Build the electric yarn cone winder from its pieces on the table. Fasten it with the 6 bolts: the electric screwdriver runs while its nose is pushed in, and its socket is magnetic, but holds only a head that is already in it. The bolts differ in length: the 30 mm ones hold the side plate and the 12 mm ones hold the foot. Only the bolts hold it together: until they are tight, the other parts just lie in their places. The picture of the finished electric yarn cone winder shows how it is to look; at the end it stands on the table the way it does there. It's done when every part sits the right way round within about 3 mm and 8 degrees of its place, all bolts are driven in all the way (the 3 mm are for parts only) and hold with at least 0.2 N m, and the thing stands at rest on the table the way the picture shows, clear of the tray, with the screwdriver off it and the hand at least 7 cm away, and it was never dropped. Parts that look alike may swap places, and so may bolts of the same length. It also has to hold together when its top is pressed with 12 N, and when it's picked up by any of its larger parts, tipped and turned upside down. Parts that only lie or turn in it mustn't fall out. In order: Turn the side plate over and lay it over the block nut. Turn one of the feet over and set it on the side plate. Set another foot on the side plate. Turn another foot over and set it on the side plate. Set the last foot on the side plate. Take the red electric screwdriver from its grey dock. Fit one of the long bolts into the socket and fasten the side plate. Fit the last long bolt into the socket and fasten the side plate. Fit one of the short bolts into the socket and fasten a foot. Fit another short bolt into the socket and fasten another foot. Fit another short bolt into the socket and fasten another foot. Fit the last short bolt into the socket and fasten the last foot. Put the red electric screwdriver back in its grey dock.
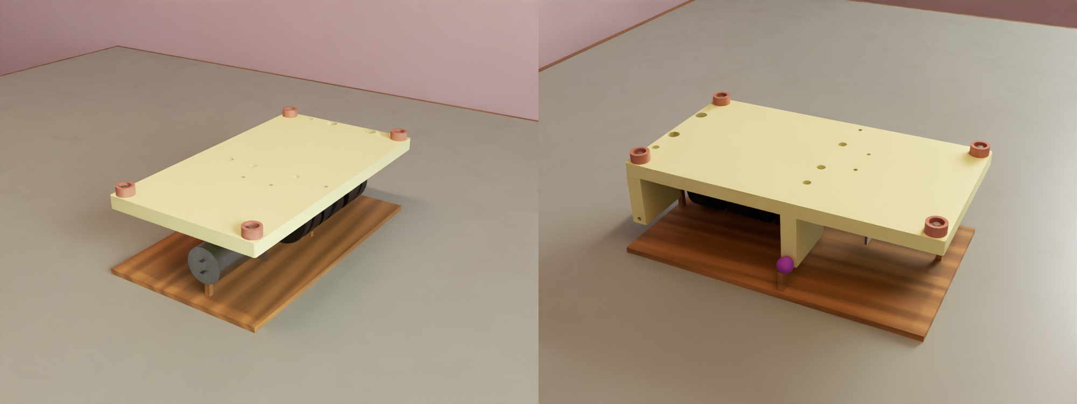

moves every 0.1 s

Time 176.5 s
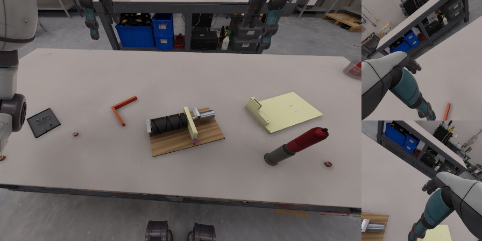C554 R548530349500600500506500600119t521487652i530630654m506630655e635542297 L437534376500600500494500400119t521514652i530370654m506370654e369563309 E503554

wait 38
E496500
E476500
E446500
E417500
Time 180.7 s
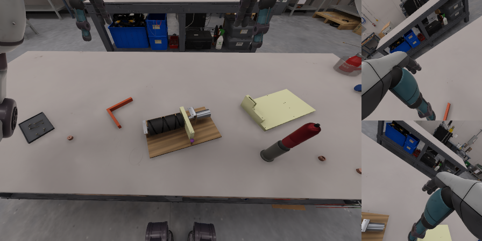C554 R540530353500600500499500600119t521487652i530630654m506630655e631542307 L427534371500600500501500400119t521514652i530370654m506370654e364563300 E499554

E403500
E412500
E440500
hold
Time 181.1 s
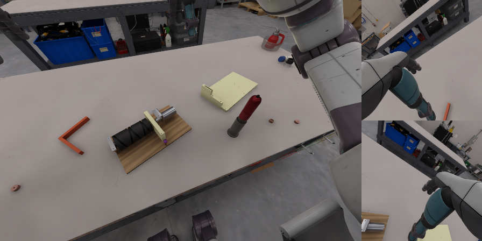C554 R496530360500600500464500593119t521487652i530630654m506630655e598542349 L384534338500600500536500407119t521514652i530370654m506370654e350563249 E479554

hold
hold
hold
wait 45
R500501500 L500501500
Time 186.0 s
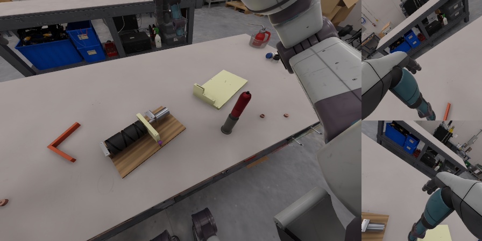C554 R491530360500600500460500591119t521487652i530630654m506630655e593542353 L380534333500600500540500408119t521514652i530370654m506370654e350563242 E476554

hold
Re504497497 Le500497495
hold
R500500500e507493494 L500500500e501493490
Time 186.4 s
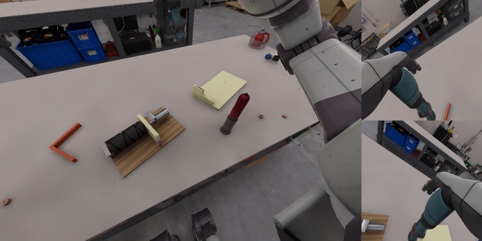C554 R491532360500600500459500591119t521487652i530630654m506630655e593544353 L380536333500600500540500408119t521514652i530370654m506370654e350564242 E476554

Re508494494 Le502494489
Re509490492 Le502491487
Re509492493 Le502493488
Re509491493 Le501492487
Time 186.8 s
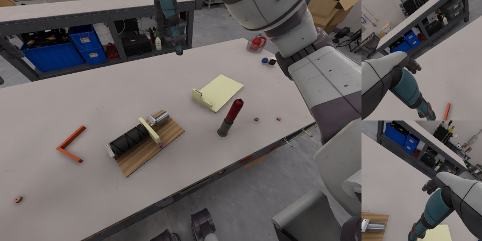C554 R490541362500600500460500591119t521487652i530630654m506630655e595549353 L379545335500600500540500408119t521514652i530370654m506370654e349570239 E476554

R500501500e509490493 L500501500e501490487
Re510489492 Le501489486
Re510488492 Le502489486
Re509488492 Le502489486
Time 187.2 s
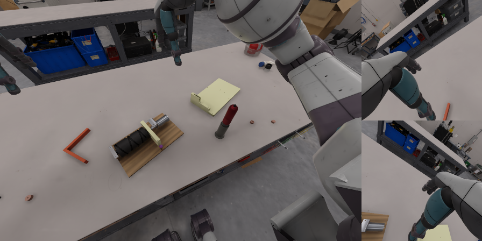C554 R489550365500600500460500591119t521487652i530630654m506630655e598554352 L378554337500600500540500408119t521514652i530370654m506370654e349575236 E476554

Re509488492 Le502489487
Re508488492 Le502489488
R500500500e508488493 Le502489489
Re507489493 Le502489489
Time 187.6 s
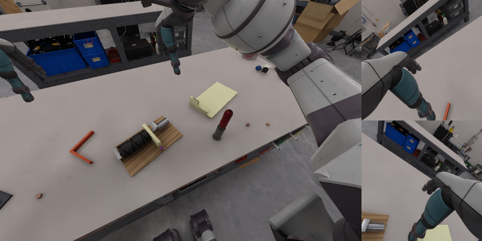C554 R488559366500600500459500591119t521487652i530630654m506630655e600558351 L377563339500600500540500408119t521514652i530370654m506370654e349579233 E476554

Re506490494 L500500500e502490491
R500499500 L500499500e502491492
hold
R500499500 L500498500e501494496
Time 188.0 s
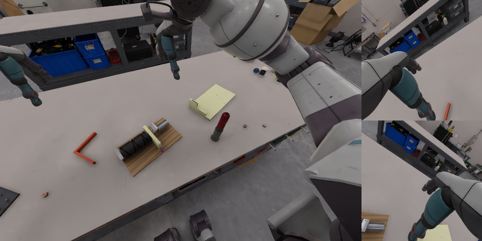C554 R487564368500600500460500591119t521487652i530630654m506630655e602559350 L377569340500600500540500408119t521514652i530370654m506370654e349581231 E476554

hold
hold
hold
hold
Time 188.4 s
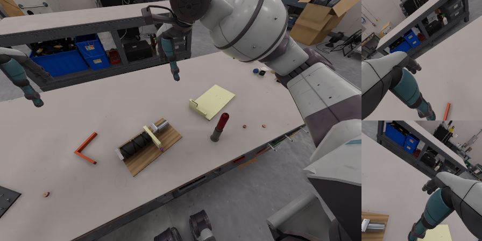C554 R487565368500600500460500591119t521487652i530630654m506630655e602560350 L376570341500600500540500408119t521514652i530370654m506370654e349581231 E476554

hold
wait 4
B500498499
B501494496
B501490494
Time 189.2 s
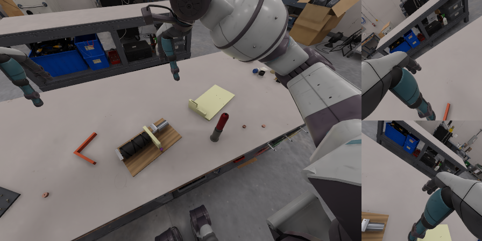C554 R487565368500600500460500591119t521487652i530630654m506630655e603560350 L377570341500600500540500408119t521514652i530370654m506370654e350581231 E476554

B501486491
B502482489
B502478487
B502475485
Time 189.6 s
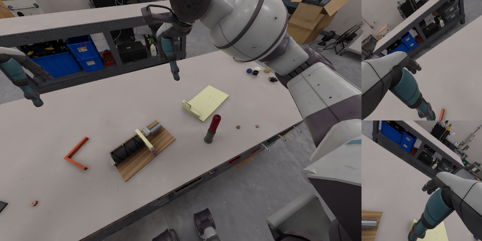C554 R487565368500600500460500591119t521487652i530630654m506630655e603560350 L376569341500600500540500408119t521514652i530370654m506370654e349581231 E476554

B502473483
B503470481
B503467480
B504464478
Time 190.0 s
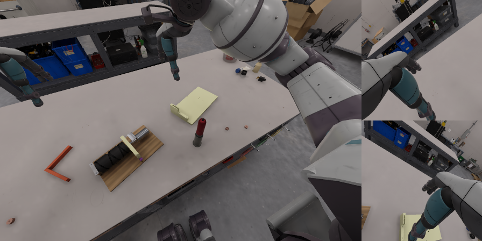C554 R487565368500600500460500591119t521487652i530630654m506630655e603560350 L376569341500600500540500408119t521514652i530370654m506370654e349581231 E476554

B504462477
B504461476
B503460475
B503459474
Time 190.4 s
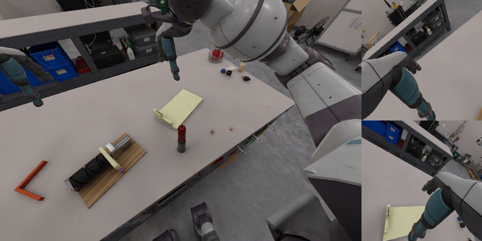C554 R487565368500600500460500591119t521487652i530630654m506630655e602560349 L376569341500600500540500408119t521514652i530370654m506370654e349581231 E476554

B503458474
B504458474
B504458475
B504458475
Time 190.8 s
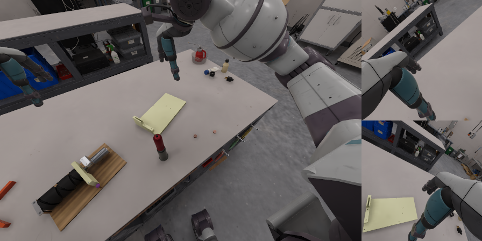C554 R487565368500600500460500591119t521487652i530630654m506630655e602560350 L376569341500600500540500408119t521514652i530370654m506370654e349581231 E476554

B503459475
B503461475
B503463477
B503465479
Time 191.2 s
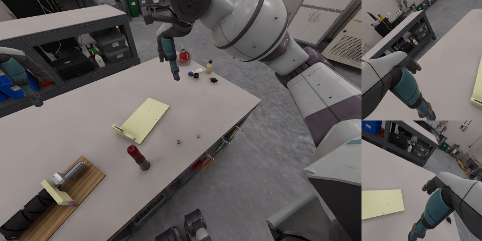C554 R487565368500600500460500591119t521487652i530630654m506630655e602560350 L376569341500600500540500408119t521514652i530370654m506370654e349581231 E476554

B503467480
B503469481
B503472483
B502476485
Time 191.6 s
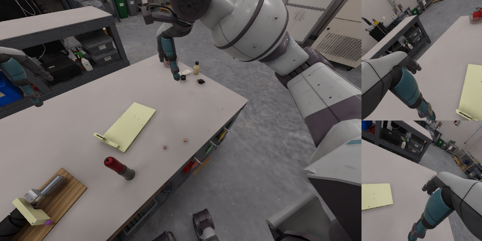C554 R487565368500600500460500591119t521487652i530630654m506630655e602560349 L376569341500600500540500408119t521514652i530370654m506370654e349581231 E476554

B502479487
B502483489
B501486491
B501490494
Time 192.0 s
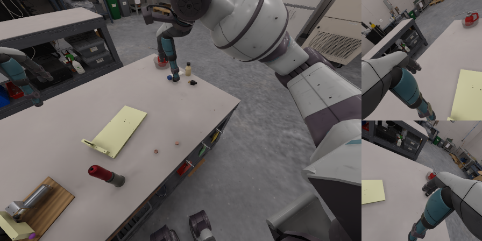C554 R487565368500600500460500591119t521487652i530630654m506630655e602560349 L376569341500600500540500408119t521514652i530370654m506370654e349581231 E476554

B501494496
hold
hold
hold
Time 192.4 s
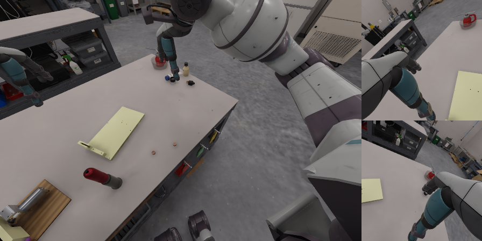C554 R487565368500600500460500591119t521487652i530630654m506630655e602560350 L376569341500600500540500408119t521514652i530370654m506370654e349581231 E476554

hold
hold
hold
hold
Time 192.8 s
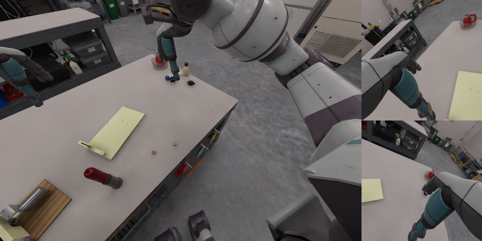C554 R487565368500600500460500591119t521487652i530630654m506630655e602560350 L376569341500600500540500408119t521514652i530370654m506370654e349581231 E476554

hold
hold
hold
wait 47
L500502501500501501500t500497501i500503501m500503500
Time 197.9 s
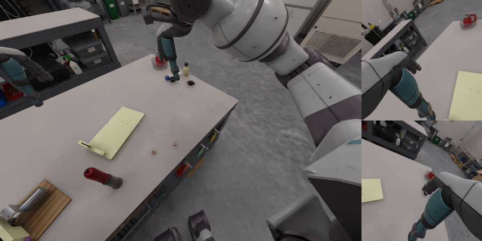C554 R487565368500600500460500591119t521487652i530630654m506630655e602560350 L376569341500600500540500408119t521514652i530370654m506370654e349581231 E476554

L499504502501504503500t500494501i500507501m500507500
L498508503502508505500t500490501i500510501m500510500
L497512504502512507500t500489500i500510500m500511500
L497517502502515506500t500489500i500509500m500511500
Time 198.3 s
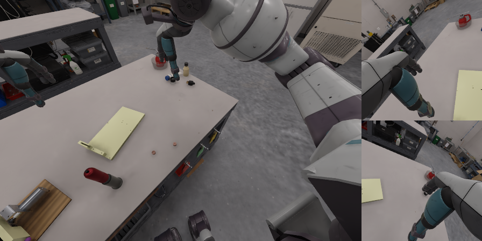C554 R487565368500600500460500591119t521487652i530630654m506630655e602560350 L375572342494600502531504405102t522503653i530381655m506380654e349582228 E476554

L497523498502516503500t500490500i500510500m500511500
L497528492501517499500t500490500i500511500m500511500
L497532487500517496500t500489500i500511500m500511500
L497534484499516493500t500488500i500510500m500511500
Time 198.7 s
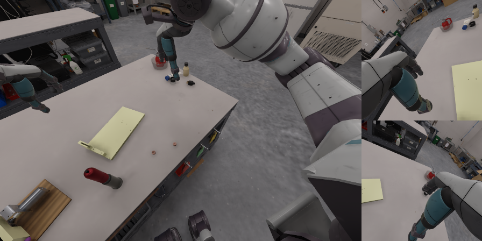C554 R487565368500600500460500591119t521487652i530630654m506630655e602560350 L374583340494600505508505400076t522491653i530394655m506394654e348585217 E476554

L496535483498515491500t500489500i500510500m500511500
L495534483497514490500t500490500i500511500m500511500
L494533483496514490500t500491500i500505500m500505500
L495532483496513490500t500498500i500505500m500505500
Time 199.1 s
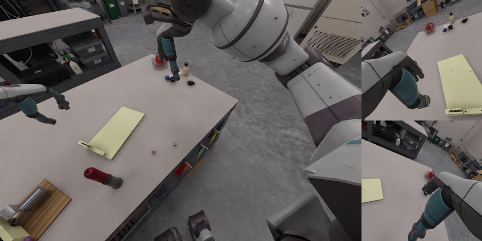C554 R487565368500600500460500591119t521487652i530630654m506630655e602560350 L373596333506600501487502401051t522478653i530406655m506406654e348588204 E476554

L497531483496513489500t500498500i500503500
L498531484496513489500t500501500m500501500
L499530484496512490500t500494499i500505499m500502499
L500530485497510492500t500489498i500508498m500504499
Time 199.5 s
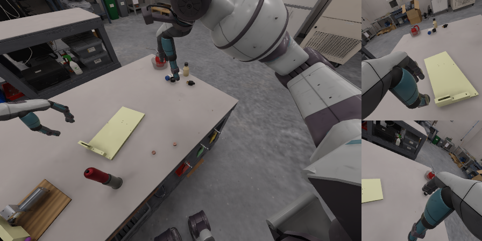C554 R487565368500600500460500591119t521487652i530630654m506630655e602560350 L373609326520598494470500405047t522476653i530410655m506408654e349591198 E476554

L502530487498507494500t500489498
L503529490498505496500t500502501i500497501m500499501
L505527494
L505523496i500494501
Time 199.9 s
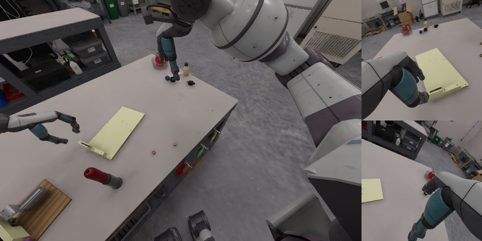C554 R487565368500600500460500591119t521487652i530630654m506630655e602560350 L374620321525596490463500407041t522472653i530411655m506410654e351595195 E476554

L505519497
L503512498
Lt500501500
hold
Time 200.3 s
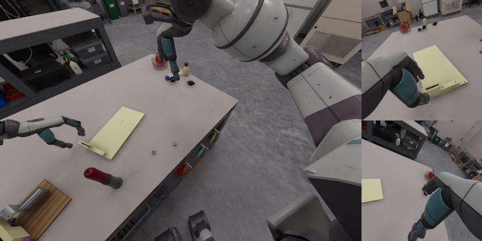C554 R487565368500600500460500591119t521487652i530630654m506630655e602560350 L376626320525596490463500407045t522474653i530409654m506409655e352596193 E476554

hold
L500500500
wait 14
L501505500
L502510500
L504518499
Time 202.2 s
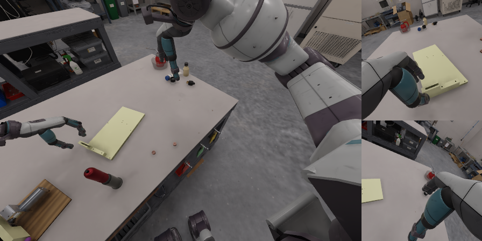C554 R487565368500600500460500591119t521487652i530630654m506630655e602560350 L376627320525596490463500407045t521475653i530409654m506409655e353597193 E476554

L505522499
L506525498
L506523498501500500500
L505520498
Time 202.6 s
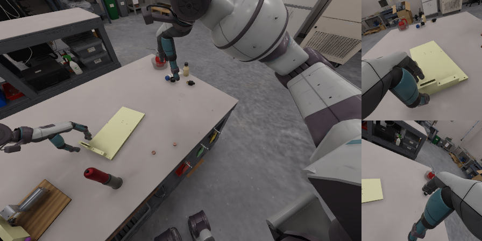C554 R487565368500600500460500591119t521487652i530630654m506630655e602560350 L378636320525596490463500407045t521475653i530409654m506409655e355600191 E476554

L504515499
L502508500
hold
L500501500
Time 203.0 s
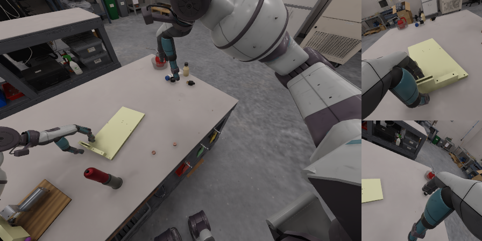C554 R487565368500600500460500591119t521487652i530630654m506630655e602560350 L379641320525596490463500407045t521475653i530409654m506409655e356602190 E476554

Lt500498500i500501500m500501500
Lt500495500i500504500m500505500
Lt500494500i500505500
Lt500495500i500505500m500505500
Lt500496500i500505500m500505500
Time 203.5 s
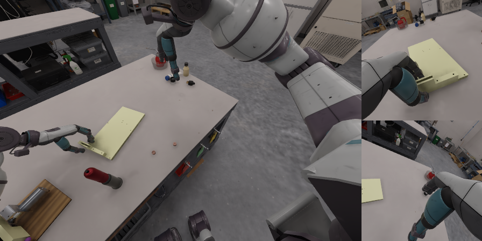C554 R487565368500600500460500591119t521487652i530630654m506630655e602560350 L379641320525596490463500407034t522469653i530415654m506415655e356602190 E476554

Lt500496500i500505500m500505500
Lt500496500i500505500m500505500
Lt500496500i500505500m500506500
Lt500496500i500505500m500505500
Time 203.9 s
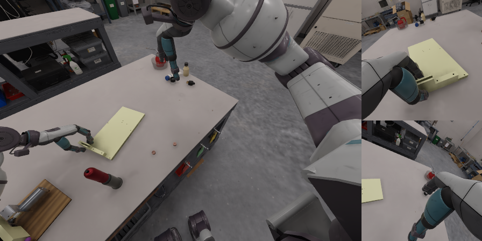C554 R487565368500600500460500591119t521487652i530630654m506630655e602560350 L379641320525596490463500407023t522464653i530421655m506421655e356602190 E476554

Lt500495500i500505500m500506500
Lt499495500i500505500m500506500
Lt499495500i500505500m500506500
Lt500495500i500505500m500506500
